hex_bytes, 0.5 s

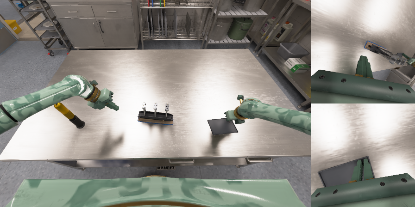R 440 652 344, 11 96 25, 99 -12 3, 6. L -203 528 343, 50 86 5, 86 -50 9, 0. Base. Head 0 55. Camera 1430, 0 82 57, 100 0 0

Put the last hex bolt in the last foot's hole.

86C7616688198E3807FFF800800800800800800FF3800800800800800
